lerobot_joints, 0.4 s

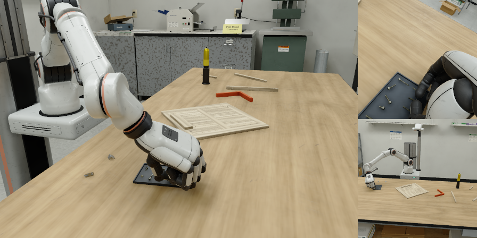R joints 43 51 66 23 73 -94, 661 -353 765, -9 24 -97, 97 26 -2, 0, tips 25 52 155, 26 82 157, 9 61 105, -14 57 94, -30 56 85. Torso joints 380. Base. Camera 858 -972 1167, -28 90 -34, 96 29 -1
{"j1.pos": 43.2, "j2.pos": 50.9, "j3.pos": 65.5, "j4.pos": 23.1, "j5.pos": 72.9, "j6.pos": -93.9, "grip.pos": 0, "thumb_x.pos": 24.8, "thumb_y.pos": 52.2, "thumb_z.pos": 154.9, "index_x.pos": 25.6, "index_y.pos": 81.7, "index_z.pos": 156.6, "middle_x.pos": 9.0, "middle_y.pos": 61.4, "middle_z.pos": 105.1, "ring_x.pos": -14.1, "ring_y.pos": 57.2, "ring_z.pos": 93.9, "little_x.pos": -30.0, "little_y.pos": 55.5, "little_z.pos": 84.9, "t1.pos": 380.0, "forward.pos": 0.0, "left.pos": 0.0, "turn_left.pos": 0.0}

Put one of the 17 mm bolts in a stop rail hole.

{"j1.pos": 43.2, "j2.pos": 51.2, "j3.pos": 65.5, "j4.pos": 23.3, "j5.pos": 72.5, "j6.pos": -94.0, "grip.pos": 0, "thumb_x.pos": 24.7, "thumb_y.pos": 52.3, "thumb_z.pos": 155.0, "index_x.pos": 25.8, "index_y.pos": 81.2, "index_z.pos": 156.7, "middle_x.pos": 8.9, "middle_y.pos": 61.6, "middle_z.pos": 105.4, "ring_x.pos": -14.1, "ring_y.pos": 57.2, "ring_z.pos": 93.9, "little_x.pos": -29.8, "little_y.pos": 55.6, "little_z.pos": 85.0, "t1.pos": 380.0, "forward.pos": -0.1, "left.pos": 0.1, "turn_left.pos": 0.0}
